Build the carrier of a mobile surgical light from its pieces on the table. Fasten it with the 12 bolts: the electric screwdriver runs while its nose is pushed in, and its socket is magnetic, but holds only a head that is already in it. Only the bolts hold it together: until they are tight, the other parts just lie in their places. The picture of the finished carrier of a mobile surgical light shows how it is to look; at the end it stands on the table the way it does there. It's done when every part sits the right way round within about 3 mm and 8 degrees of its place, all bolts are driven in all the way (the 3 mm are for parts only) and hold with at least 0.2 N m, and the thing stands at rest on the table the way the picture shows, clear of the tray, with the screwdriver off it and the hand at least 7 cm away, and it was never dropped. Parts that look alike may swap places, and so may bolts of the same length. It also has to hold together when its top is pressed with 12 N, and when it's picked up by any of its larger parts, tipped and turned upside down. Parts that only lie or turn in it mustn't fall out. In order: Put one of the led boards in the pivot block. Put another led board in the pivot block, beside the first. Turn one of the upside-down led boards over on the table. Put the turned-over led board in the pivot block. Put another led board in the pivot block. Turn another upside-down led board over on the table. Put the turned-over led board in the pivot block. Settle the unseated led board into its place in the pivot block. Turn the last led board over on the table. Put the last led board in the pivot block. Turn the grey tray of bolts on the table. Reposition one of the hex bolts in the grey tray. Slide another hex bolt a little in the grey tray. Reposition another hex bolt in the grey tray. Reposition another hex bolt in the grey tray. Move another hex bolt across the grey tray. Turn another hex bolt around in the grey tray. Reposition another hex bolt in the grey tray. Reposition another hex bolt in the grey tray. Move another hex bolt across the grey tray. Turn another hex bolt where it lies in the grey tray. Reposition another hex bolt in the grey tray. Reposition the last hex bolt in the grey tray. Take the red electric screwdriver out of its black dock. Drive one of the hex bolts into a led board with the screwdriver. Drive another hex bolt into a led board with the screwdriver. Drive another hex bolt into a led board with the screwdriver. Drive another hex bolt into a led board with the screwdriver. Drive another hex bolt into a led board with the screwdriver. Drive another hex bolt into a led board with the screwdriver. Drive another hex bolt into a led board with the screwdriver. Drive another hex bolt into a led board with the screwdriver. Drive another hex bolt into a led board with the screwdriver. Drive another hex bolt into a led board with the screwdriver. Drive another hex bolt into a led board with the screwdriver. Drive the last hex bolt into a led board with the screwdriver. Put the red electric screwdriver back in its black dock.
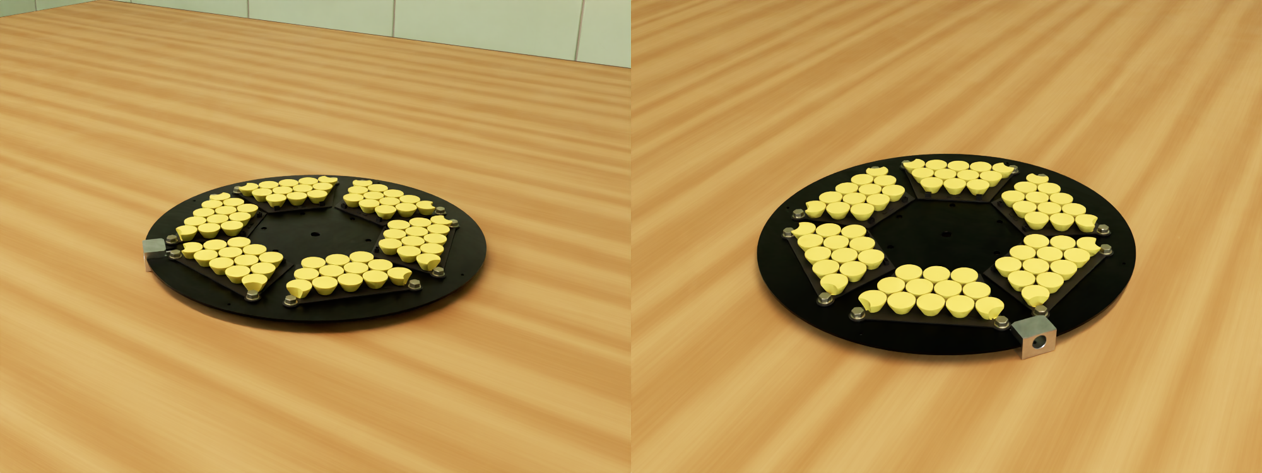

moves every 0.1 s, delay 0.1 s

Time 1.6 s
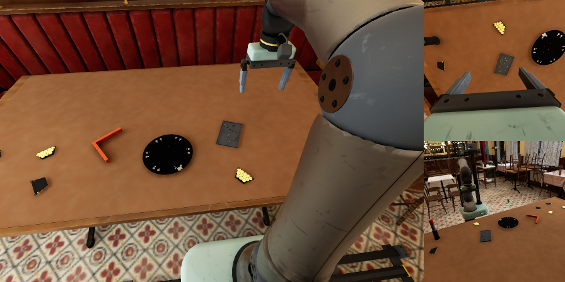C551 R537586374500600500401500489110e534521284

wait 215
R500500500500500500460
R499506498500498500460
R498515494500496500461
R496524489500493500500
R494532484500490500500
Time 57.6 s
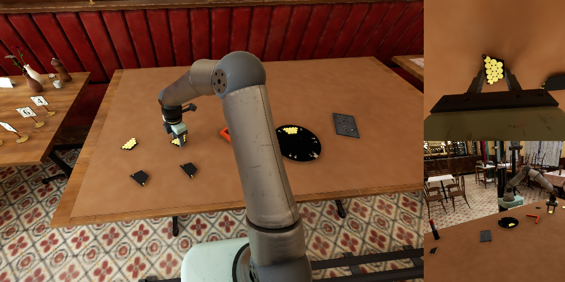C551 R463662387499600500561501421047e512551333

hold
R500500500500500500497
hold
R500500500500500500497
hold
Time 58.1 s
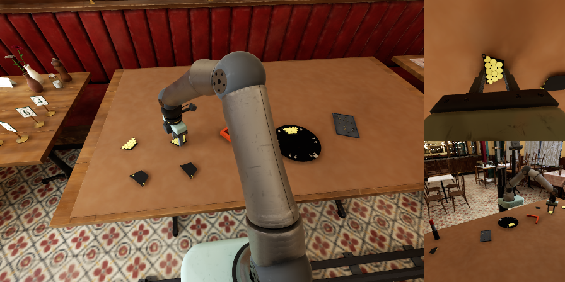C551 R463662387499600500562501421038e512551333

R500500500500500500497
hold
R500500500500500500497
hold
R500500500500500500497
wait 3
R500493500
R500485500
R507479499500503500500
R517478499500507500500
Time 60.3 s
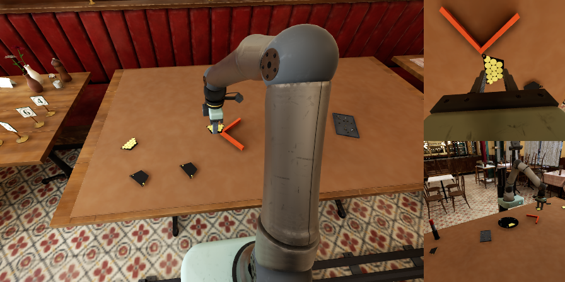C551 R507642389499600501506501400037e533534317

R546494503499516499500
R545496503499516500500
R546499503500516500500
R546501502500515500500
R547503502500515499500
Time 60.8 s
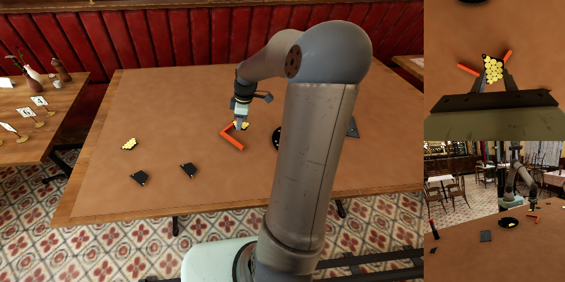C551 R533640391500600500475500403037e540533315

R547505503500514499500
R546506504500514500500
R546507505500514500500
R546509504500513500500
R546512504500513500500
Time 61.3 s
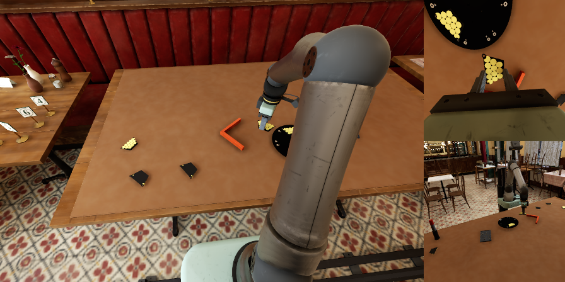C551 R559643393500600500450500414037e549537318

R546512504501513499500
R546512505500513499500
R545512504500512500500
R546513503500512500500
R545512503500512500500
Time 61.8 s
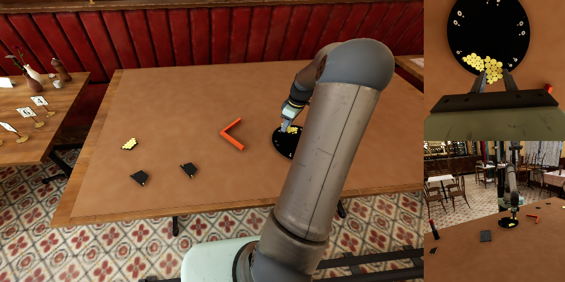C551 R584650395500600500430500429037e559544325

R543511503500512500500
R535509502501510499500
R525508502501507499500
R513505501
hold
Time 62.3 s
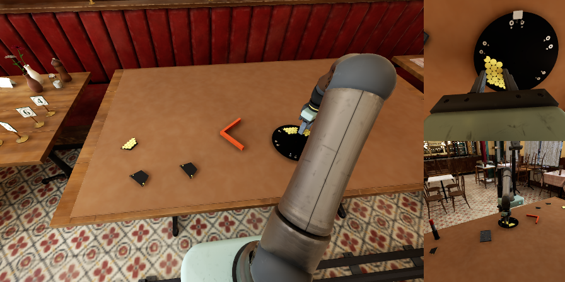C551 R603655397500600500418501442037e567551328

R500500500500500500500
hold
hold
R500501500
R500506500500499500500
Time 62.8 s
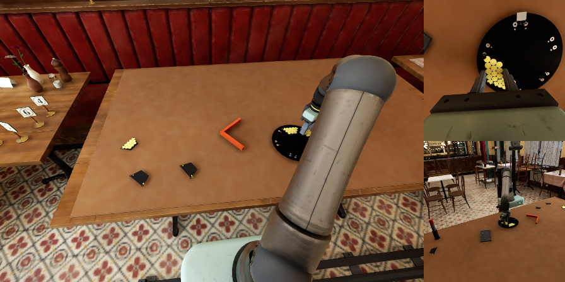C551 R603656397500600500418501442037e567551329

R500511500500498500500
R500510500
R500507500
R500505500
R500504501
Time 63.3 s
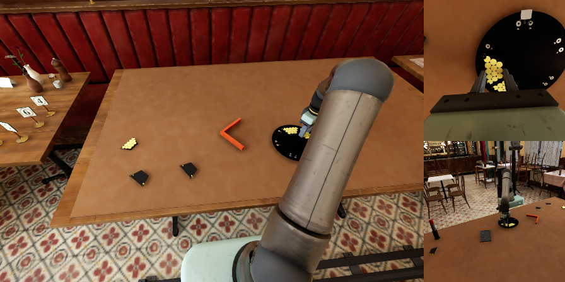C551 R603660397500600500419501441037e568553330

R500502500
hold
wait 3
R500502500500500500509
hold
hold
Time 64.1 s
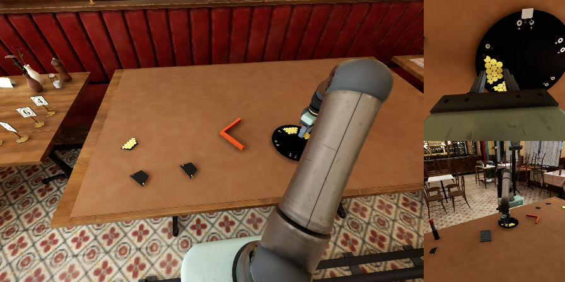C551 R603661397500600501419501441046e568553330

R500500500
hold
R500495500
R500489500
R500483500
R499480500
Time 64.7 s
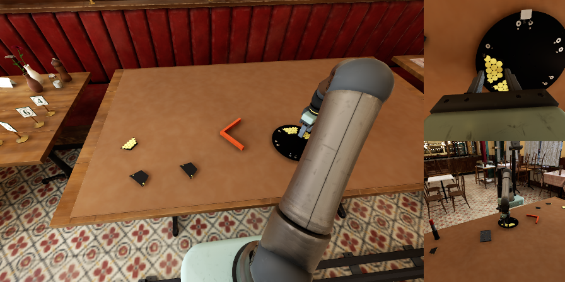C551 R603658397500600501419501441046e567551329

R499481500
R500484500
R500490500
hold
hold
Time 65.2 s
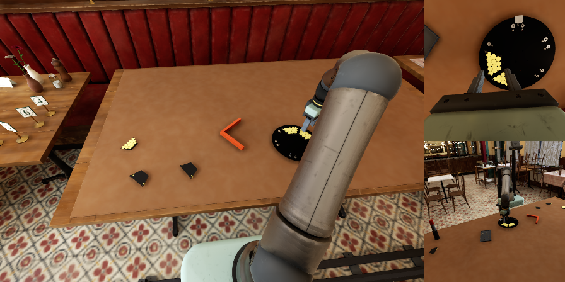C551 R603649397500600501419501441046e566548326

hold
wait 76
R500500500500500500540
R495499498499498499540
R486498495498495499520
R474497491497491498500
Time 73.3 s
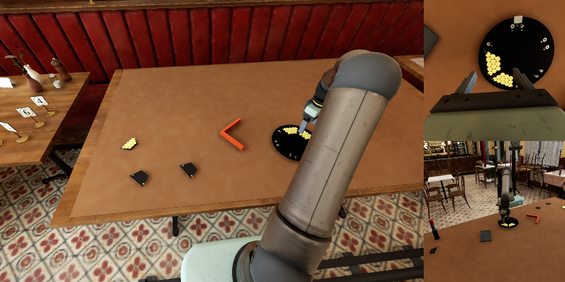C551 R601649396501600500421501439087e564547326

R464496487496488496500
R456495486496486496500
R455494485496485496500
R455493485495485495500
R455492487495485494500
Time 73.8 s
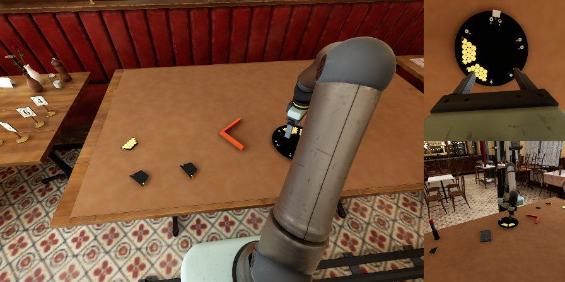C551 R580647388509599494438501421087e550538320

R455492487496485494500
R456492485497485495500
R455492485497485495500
R454494485497485494500
R453495486498485494500
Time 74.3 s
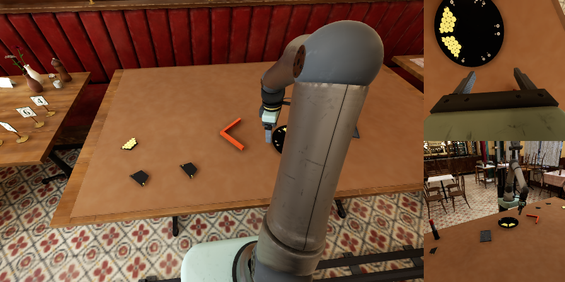C551 R555642380523597492464501407087e537532312

R454495486498485494500
R455496486498485493500
R453498486498485493500
R452499486499485494500
R452500485500485494500
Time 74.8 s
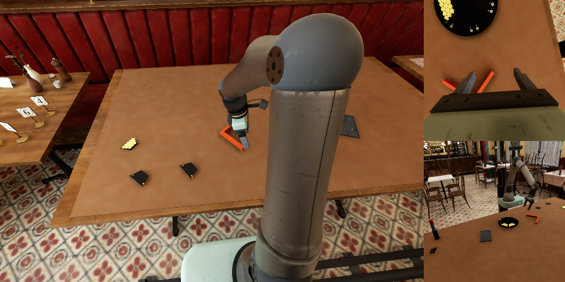C551 R529640372536593498493501400087e526529306

R453502484500486494500
R453503485500486494500
R454504485500486494500
R453504485501486494500
R453505487502486495500
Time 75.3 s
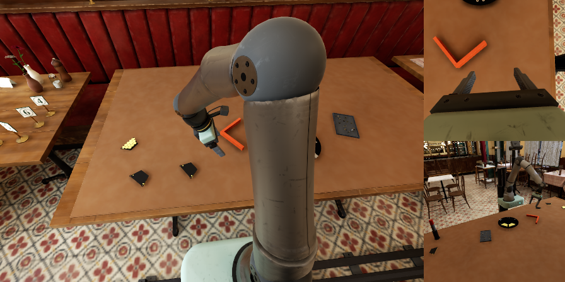C551 R503642364546588511521501402087e515530305

R454506487502486495500
R454507486502486495500
R454508486502487495500
R454509485502487495500
R455510485503487495500
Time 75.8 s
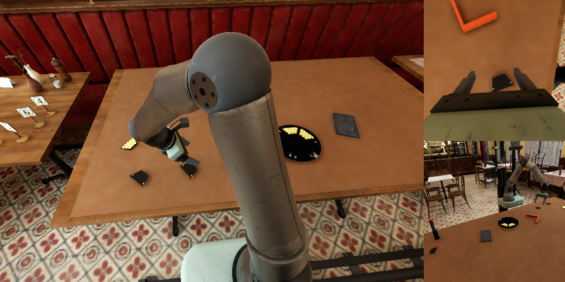C551 R477645356550582527546501411087e500535306

R456511484503486495500
R456511484503486495500
R456511485504487496500
R454511486504487496500
R454511486504487496500
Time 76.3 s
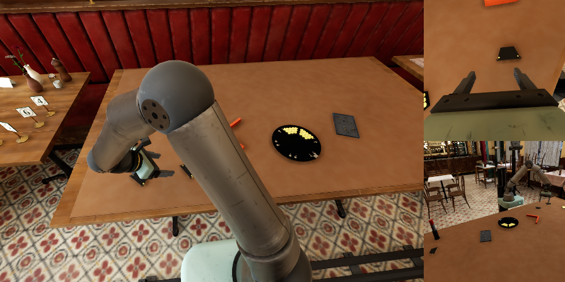C551 R452651347548575545567501426087e483545305

R456510486504487497500
R464508488503489498500
R474506491502492498500
R486503496502496499500
R495501499
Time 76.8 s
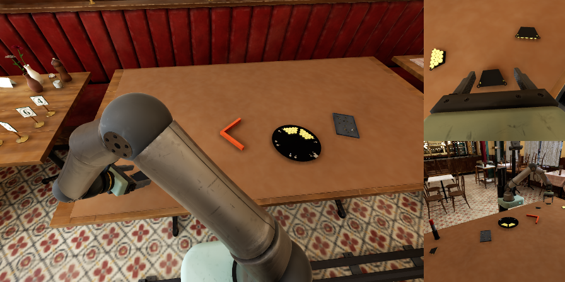C551 R433656340542570558580500441087e472552301

hold
hold
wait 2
R498504499
R495509498
R495513498
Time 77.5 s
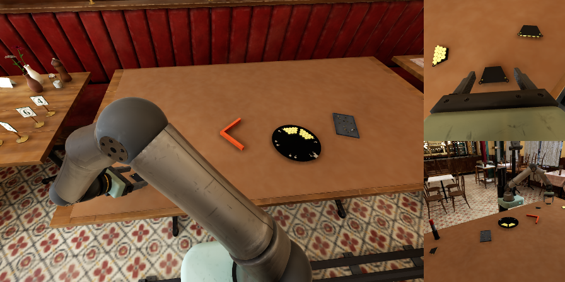C551 R431657340542570558581501441087e470554301

R497513498
R498509499
hold
R499501500500500500487
hold
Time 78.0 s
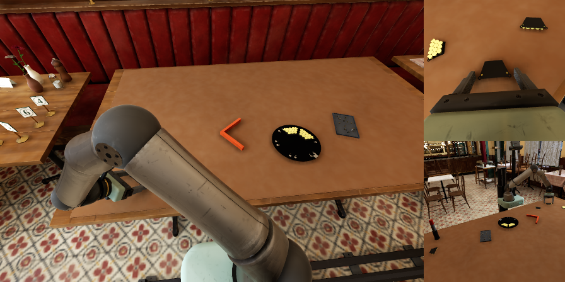C551 R430661340542569558580501441087e468557302

hold
hold
R500501500499500500497
hold
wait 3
R500501500499499501500
